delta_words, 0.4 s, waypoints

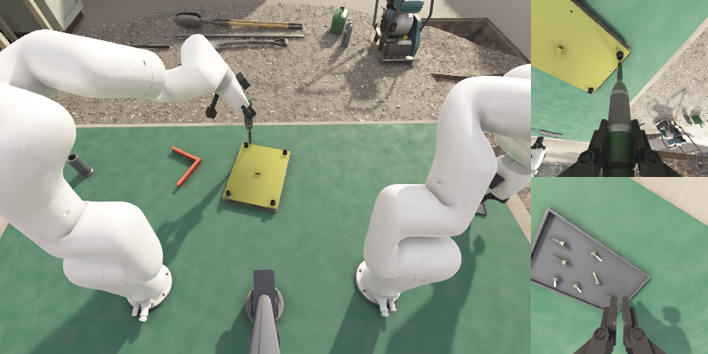R 699 740 403, -6 99 -14, 39 -11 -91, 7. L -60 590 652, 42 89 20, -43 0 90, 30. Camera 795, 0 84 55, 100 0 0

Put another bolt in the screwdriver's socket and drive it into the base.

R left 6 away 4 tipaway 4 cw 27 tipright 2 open 1 L down 2 tipaway 0 close 30
